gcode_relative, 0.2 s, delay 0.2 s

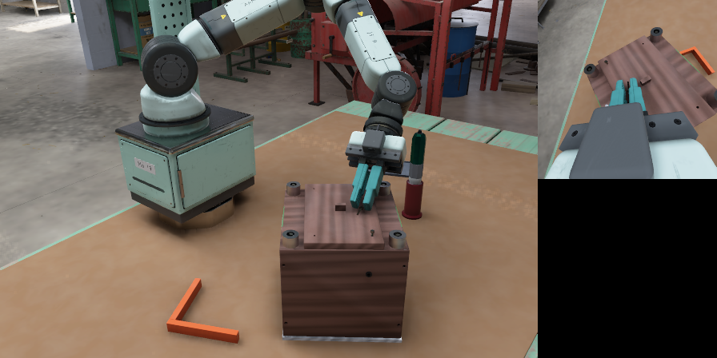R 506 -45 217, 21 -79 -57, -97 -26 -1, 11. Camera 890 -694 634, -61 66 -45, 75 66 -4

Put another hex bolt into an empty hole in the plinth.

G91 G1 X0.0 Y0.0 Z0.0 A0.0 B0.0 C0.0 S0.2
